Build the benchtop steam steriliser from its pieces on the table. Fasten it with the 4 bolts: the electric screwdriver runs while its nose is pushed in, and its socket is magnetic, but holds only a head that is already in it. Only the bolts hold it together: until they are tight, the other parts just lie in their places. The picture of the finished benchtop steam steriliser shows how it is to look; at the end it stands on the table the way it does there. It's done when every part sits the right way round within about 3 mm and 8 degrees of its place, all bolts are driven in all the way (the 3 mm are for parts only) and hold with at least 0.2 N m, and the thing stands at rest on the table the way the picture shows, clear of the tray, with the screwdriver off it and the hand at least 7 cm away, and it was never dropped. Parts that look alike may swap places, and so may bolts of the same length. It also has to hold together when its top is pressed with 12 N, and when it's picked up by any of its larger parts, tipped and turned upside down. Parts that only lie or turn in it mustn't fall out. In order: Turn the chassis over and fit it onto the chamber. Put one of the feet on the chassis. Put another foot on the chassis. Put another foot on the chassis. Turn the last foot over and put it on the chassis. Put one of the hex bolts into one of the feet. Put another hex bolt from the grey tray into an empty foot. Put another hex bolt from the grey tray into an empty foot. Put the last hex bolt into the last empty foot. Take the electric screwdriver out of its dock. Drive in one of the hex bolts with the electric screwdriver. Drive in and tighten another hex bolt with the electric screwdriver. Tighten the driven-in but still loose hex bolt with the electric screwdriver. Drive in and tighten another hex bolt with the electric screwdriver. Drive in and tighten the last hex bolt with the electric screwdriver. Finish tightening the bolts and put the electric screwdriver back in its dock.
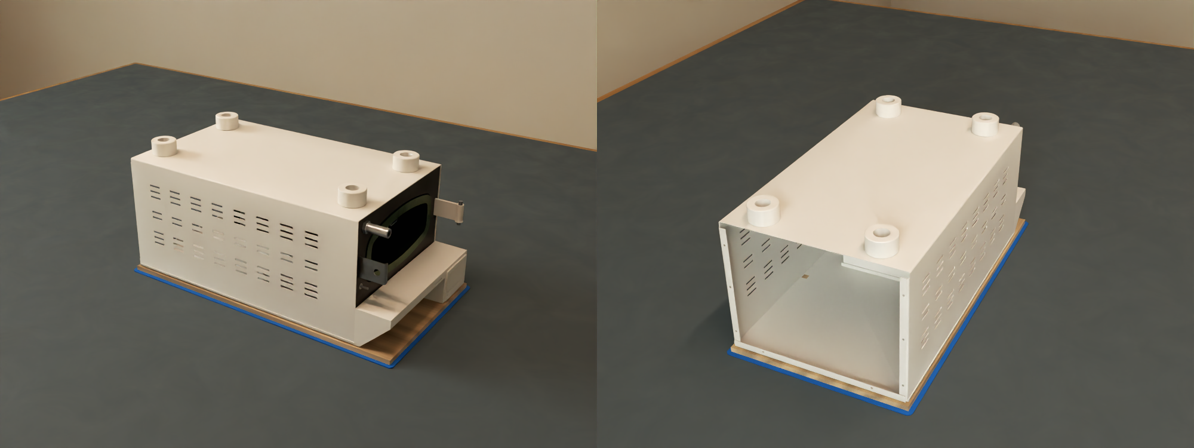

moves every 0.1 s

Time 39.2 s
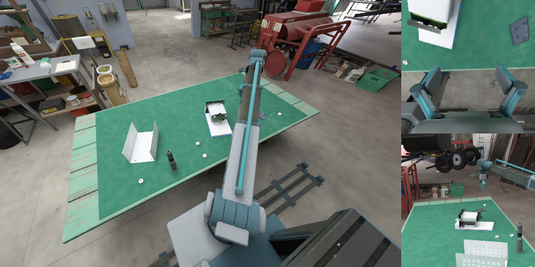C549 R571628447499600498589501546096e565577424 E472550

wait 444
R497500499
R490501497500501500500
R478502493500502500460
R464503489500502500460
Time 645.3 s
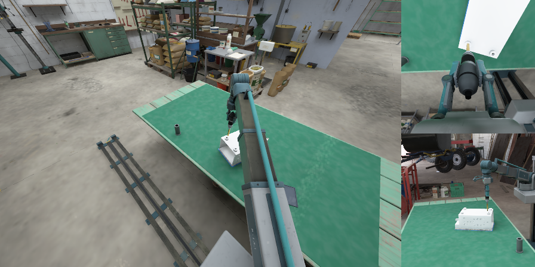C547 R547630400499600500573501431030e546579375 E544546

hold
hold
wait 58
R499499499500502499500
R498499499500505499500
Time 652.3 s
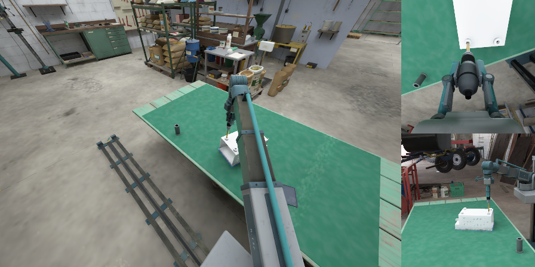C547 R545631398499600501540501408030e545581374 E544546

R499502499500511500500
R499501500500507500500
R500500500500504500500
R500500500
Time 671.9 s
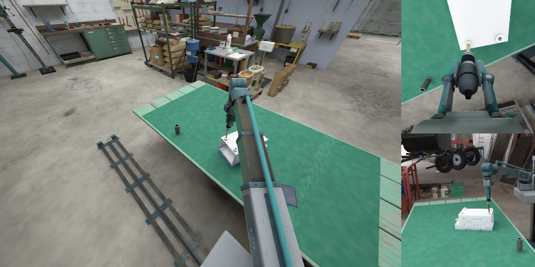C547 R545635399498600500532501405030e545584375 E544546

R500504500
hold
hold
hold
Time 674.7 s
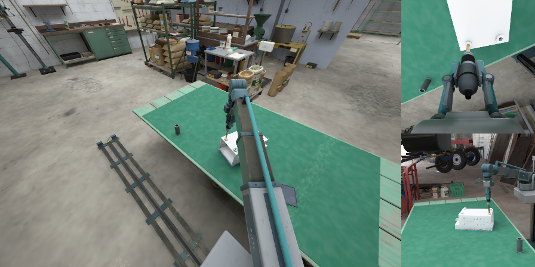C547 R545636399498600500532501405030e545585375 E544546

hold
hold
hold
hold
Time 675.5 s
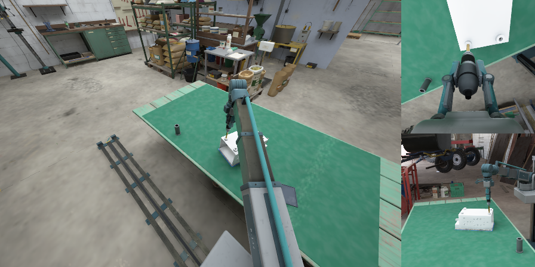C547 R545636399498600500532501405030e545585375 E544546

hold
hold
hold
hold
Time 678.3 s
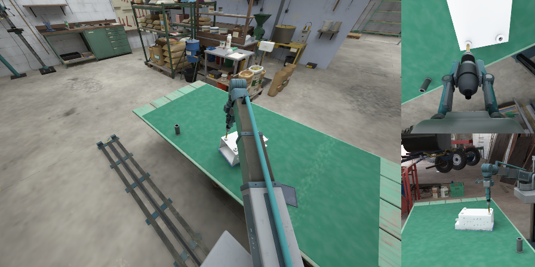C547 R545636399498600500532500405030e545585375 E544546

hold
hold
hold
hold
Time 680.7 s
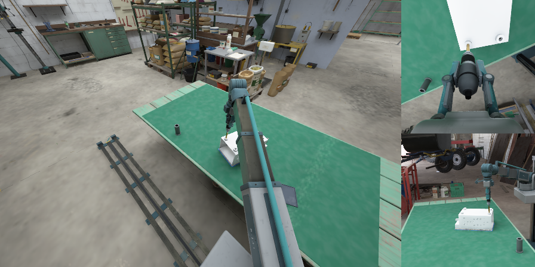C547 R545636399498600500532500405030e545585375 E544546

hold
hold
hold
hold
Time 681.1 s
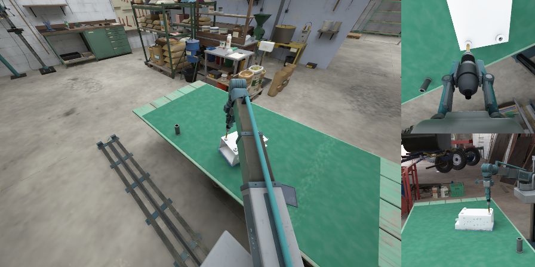C547 R545636399498600500532500405030e545585375 E544546

hold
hold
hold
hold
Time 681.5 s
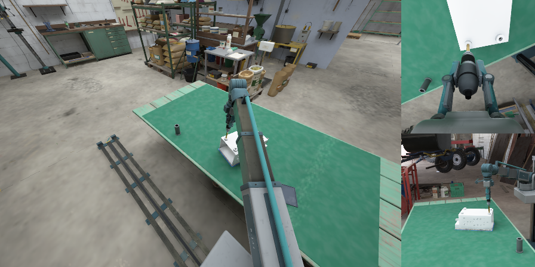C547 R545636399498600500532500405030e545585375 E544546

hold
hold
hold
hold
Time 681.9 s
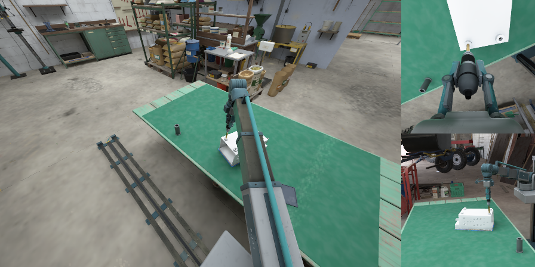C547 R545636399498600500532500405030e545585375 E544546

hold
hold
hold
hold
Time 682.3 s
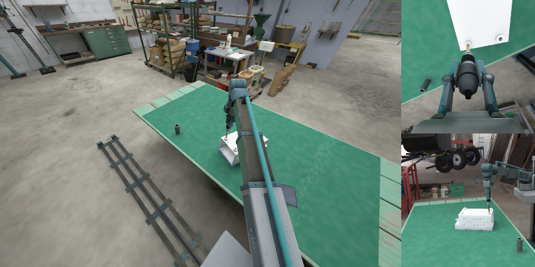C547 R545636399498600500532500405030e545585375 E544546

hold
hold
hold
hold
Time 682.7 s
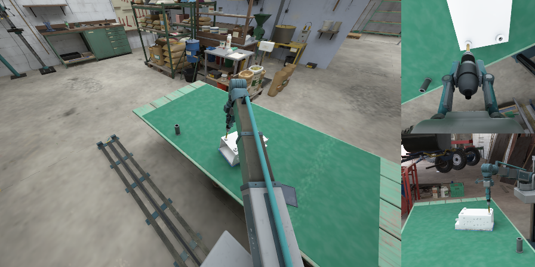C547 R545636399498600500532500405030e545585375 E544546

hold
hold
hold
hold
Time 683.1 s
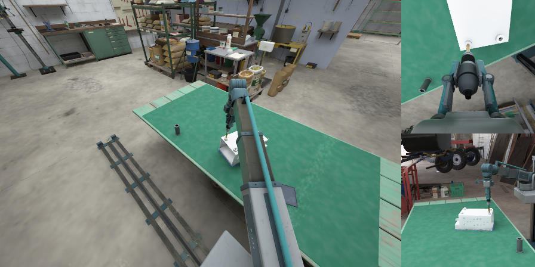C547 R545636399498600500532500405030e545585375 E544546

hold
hold
hold
hold
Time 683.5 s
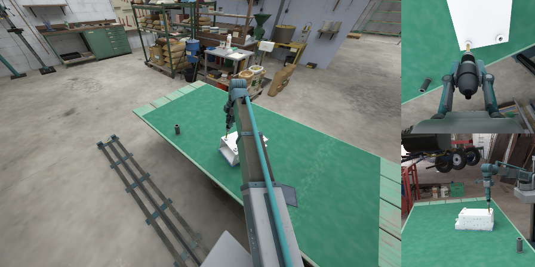C547 R545636399498600500532500405030e545585375 E544546

hold
hold
hold
hold
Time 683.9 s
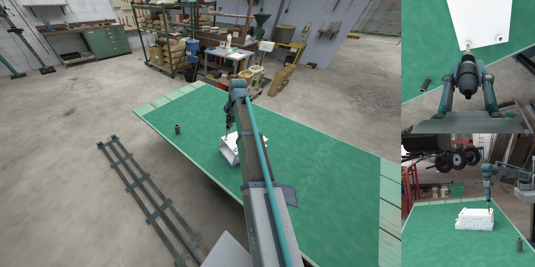C547 R545636399498600500532500405030e545585375 E544546

hold
hold
hold
hold
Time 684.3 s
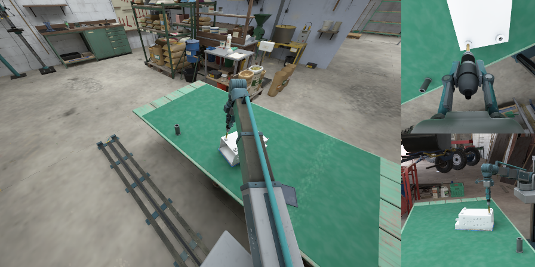C547 R545636399498600500532500405030e545585375 E544546

hold
hold
hold
hold
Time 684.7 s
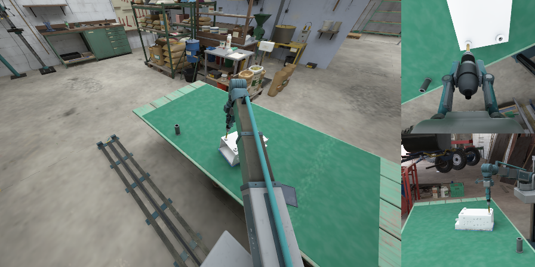C547 R545636399498600500532500405030e545585375 E544546

hold
hold
hold
hold
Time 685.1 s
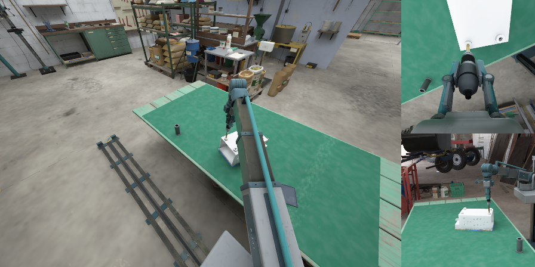C547 R545636399498600500532500405030e545585375 E544546

hold
hold
hold
hold
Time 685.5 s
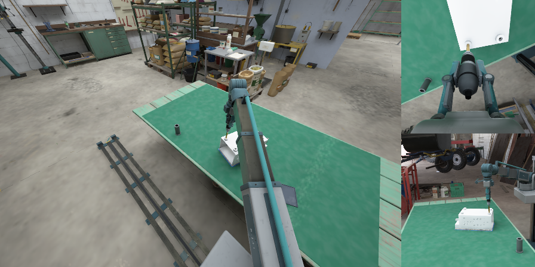C547 R545636399498600500532500405030e545585375 E544546

hold
hold
hold
hold
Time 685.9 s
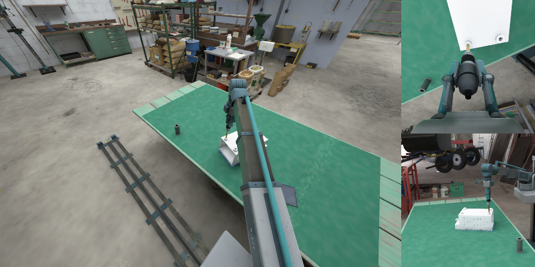C547 R545636399498600500532500405030e545585375 E544546

hold
R500500500
R500497500
R500493500
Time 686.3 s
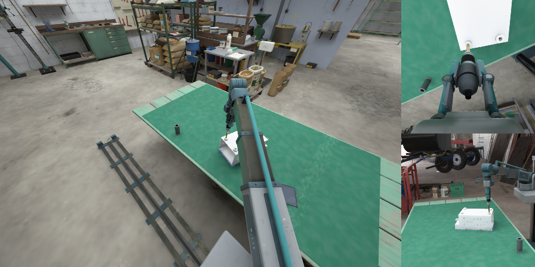C547 R545635399498600500532500405030e545585375 E544546

R500490500
R502485501
R505484502
R506488502
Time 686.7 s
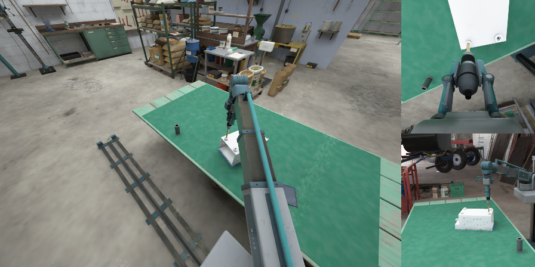C547 R546631399498600500531501405030e546581375 E544546

R504493501
hold
hold
hold
R500499500
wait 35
R506497501500498500500
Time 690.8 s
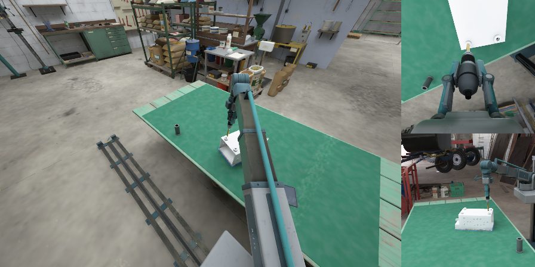C547 R546630399498600500532501405030e547580376 E544546

R513494501500496500500
R527492502500492500500
R541491503500488500500
R553492504500483500500
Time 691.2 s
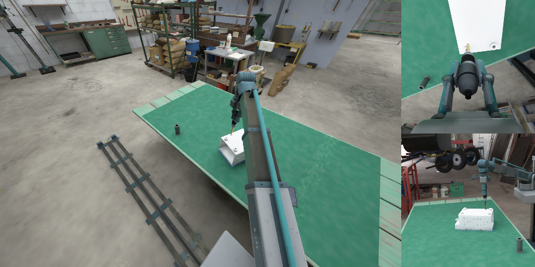C547 R552628400498600500538501407030e554578376 E544546

R562494505500481499500
R565497504501480499500
R566499504501480499500
R566500504501479499500
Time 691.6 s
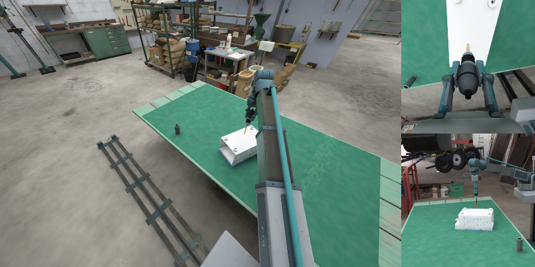C547 R576627402498600500560501420030e573577378 E544546

R566499504500479499500
R563501503500480499500
R559504503500482500500
R547507502500486500500
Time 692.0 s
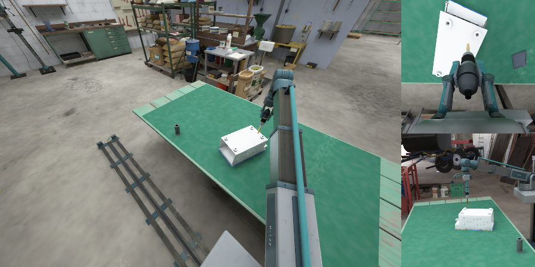C547 R599627403498600499578501437030e592577380 E544546

R533509502500490499500
R517507501
hold
R501501500500499500500
